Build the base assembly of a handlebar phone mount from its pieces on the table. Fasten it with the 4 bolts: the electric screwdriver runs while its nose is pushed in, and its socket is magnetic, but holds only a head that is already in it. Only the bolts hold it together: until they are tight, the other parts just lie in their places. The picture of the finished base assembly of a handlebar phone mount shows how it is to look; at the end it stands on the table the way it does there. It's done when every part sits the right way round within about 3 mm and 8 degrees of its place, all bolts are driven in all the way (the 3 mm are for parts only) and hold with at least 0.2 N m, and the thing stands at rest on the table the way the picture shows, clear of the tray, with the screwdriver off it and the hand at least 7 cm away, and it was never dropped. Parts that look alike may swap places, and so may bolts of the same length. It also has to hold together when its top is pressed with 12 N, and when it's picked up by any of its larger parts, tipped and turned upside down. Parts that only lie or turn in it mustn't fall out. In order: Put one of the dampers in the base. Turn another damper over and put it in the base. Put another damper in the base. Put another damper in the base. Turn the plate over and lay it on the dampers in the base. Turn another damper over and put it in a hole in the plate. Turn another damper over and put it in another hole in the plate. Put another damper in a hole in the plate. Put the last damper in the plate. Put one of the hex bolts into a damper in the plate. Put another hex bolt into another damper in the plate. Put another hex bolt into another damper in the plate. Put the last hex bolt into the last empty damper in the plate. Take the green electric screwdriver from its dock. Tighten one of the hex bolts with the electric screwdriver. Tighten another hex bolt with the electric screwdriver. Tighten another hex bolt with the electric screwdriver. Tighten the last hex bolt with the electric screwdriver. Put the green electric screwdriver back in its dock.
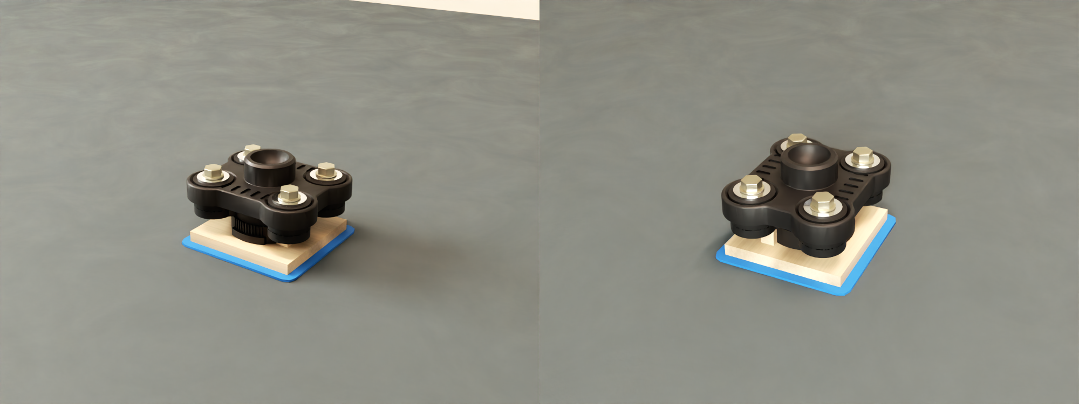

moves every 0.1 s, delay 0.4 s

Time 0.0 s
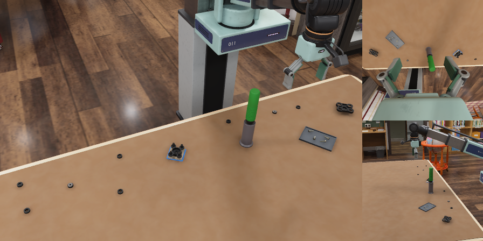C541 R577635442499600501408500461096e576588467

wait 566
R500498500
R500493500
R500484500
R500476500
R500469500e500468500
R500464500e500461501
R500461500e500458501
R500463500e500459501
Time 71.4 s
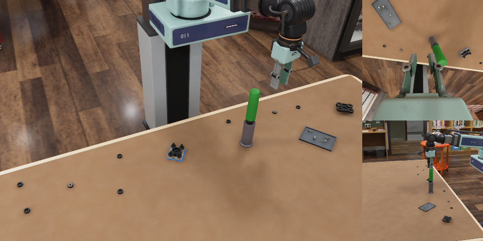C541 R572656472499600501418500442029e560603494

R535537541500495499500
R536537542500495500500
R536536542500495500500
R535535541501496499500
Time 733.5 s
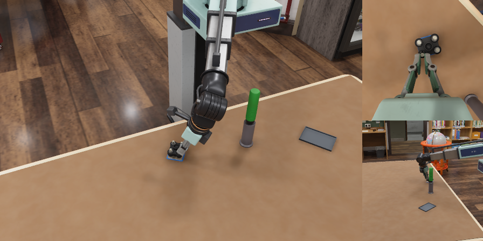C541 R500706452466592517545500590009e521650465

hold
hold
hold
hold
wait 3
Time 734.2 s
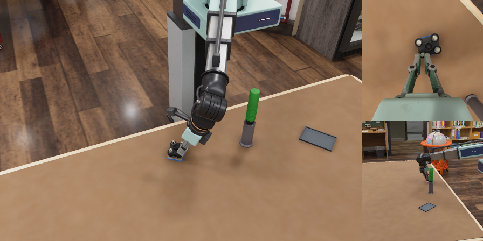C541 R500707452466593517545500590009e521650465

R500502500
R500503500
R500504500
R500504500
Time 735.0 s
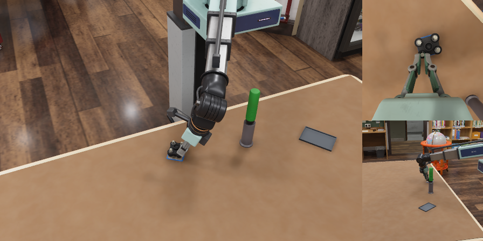C541 R500707452466593517545500590009e521651465

hold
hold
hold
hold
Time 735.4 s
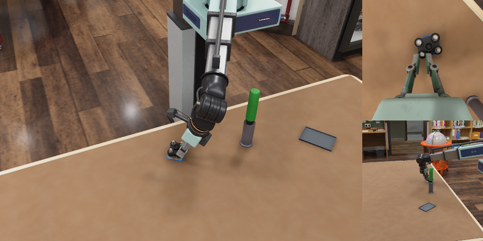C541 R500708452466593517545500590014e521651465

hold
hold
hold
hold
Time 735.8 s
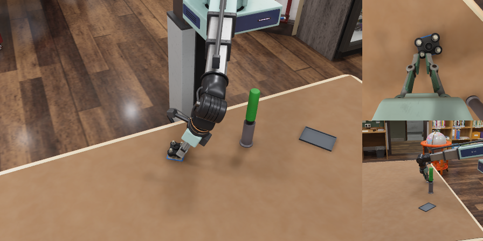C541 R500708452466593517545500590015e521651465

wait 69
R500498500
R500493500
R500483500
R500468500
R500454500
R499445501
R499440501
R500438502
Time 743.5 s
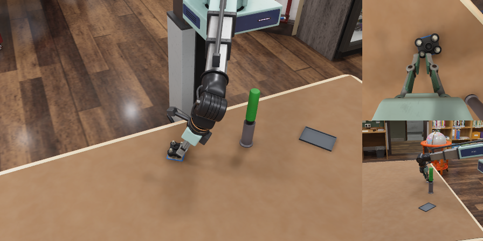C541 R500706452466593517545500590015e521649465

R502437502500499499500
R507438503500497498500
R514441505499495497500
R525446509498491496500
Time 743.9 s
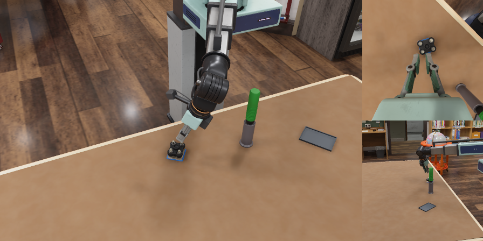C541 R500688452466593517545500589015e521634466

R535452512498488494535
R545462516497484492500
R552473518497482490500
R556484520498481490500
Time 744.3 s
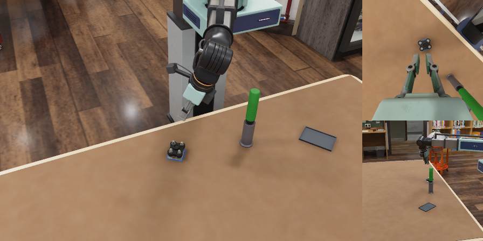C541 R502666453468593515542500591015e522615468

R557491520498481489500
R557496519499480489500
R556500520499480488500
R556502520500480488500
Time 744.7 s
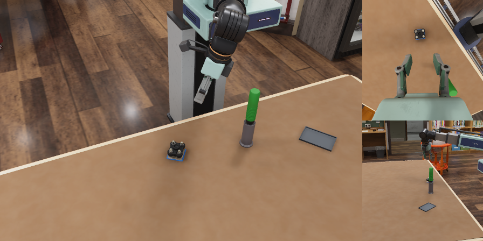C541 R515651458474596507526500597049e531602478

R554504520500481488500
R548507517501483490500
R538511514501487492500
R523514508501492495500
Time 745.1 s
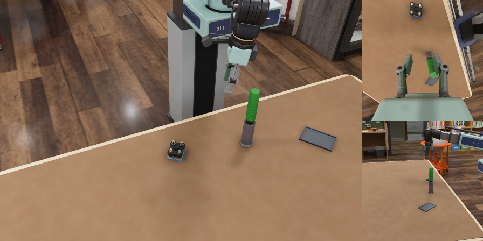C541 R534649465486599501502500600050e542599488

R511514504
R503510501
R501505500
hold
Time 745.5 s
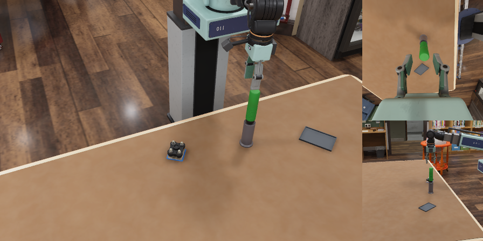C541 R551651471498600500482500598050e551600495

hold
hold
hold
hold
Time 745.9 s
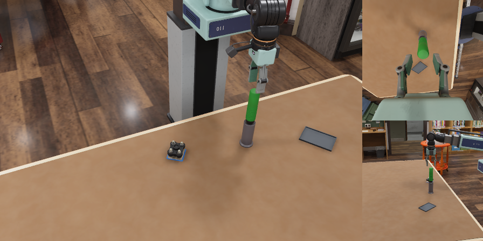C541 R554655472500600500479500598050e552603496

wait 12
R500501500
R500506501
R500513501
R501524501
R501533501
R501538500
R500539501
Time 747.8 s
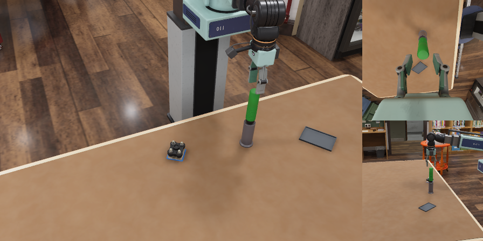C541 R554656472500600500479500598050e552604496

R501539501
R501538501
R501530500
R500520500
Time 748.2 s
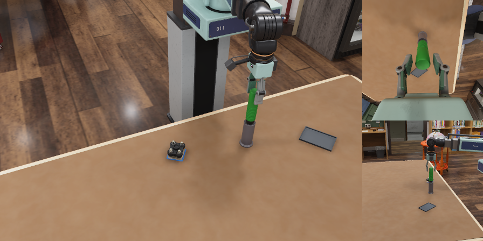C541 R554668473500600500479500598050e552612496

R500512500
R500508500
R500505500
hold
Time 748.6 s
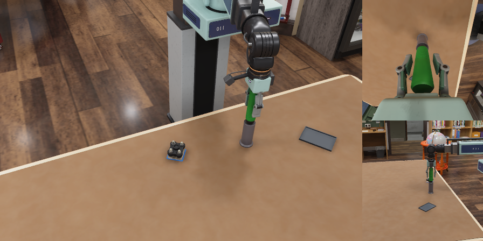C541 R554680473500600500478500598050e552623496

hold
hold
hold
hold
hold
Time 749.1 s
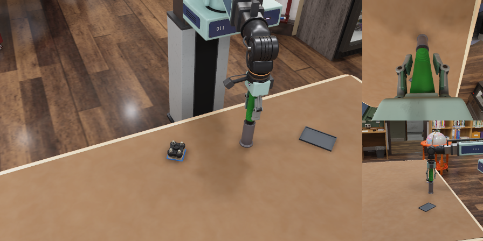C541 R554682473500600500478500598050e552626496

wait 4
R500502500500500500460
R500502500500500500460
R500502500500500500460
R499502500501500500490
R499502500501500500490
R499502500501500500490
hold
R500497500
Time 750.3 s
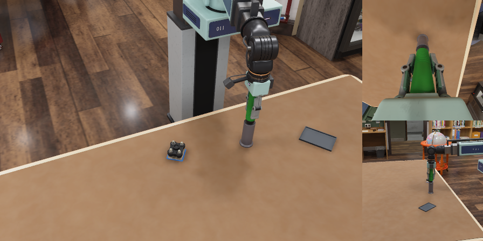C541 R554682473501600499478501598033e552625497

R500491500
R500476500
R501460500
R500450500
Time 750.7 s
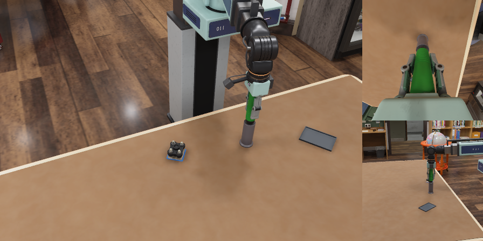C541 R554682473501600500478500598033e552625496

R499447500
R498447500
R497449499
R484463498
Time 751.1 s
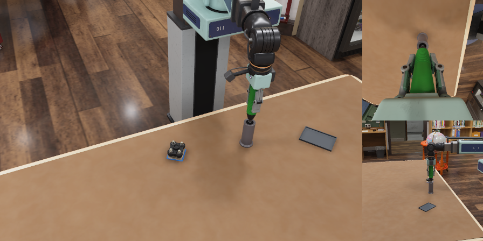C541 R554673473501600500479500598033e552620496

R465483497
R449501495
R441511493
R439516492
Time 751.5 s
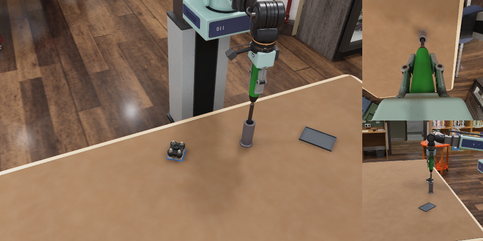C541 R554655472501600500479500598033e552605496

R440518492
R440518492
R441516491499500501500
R440516491
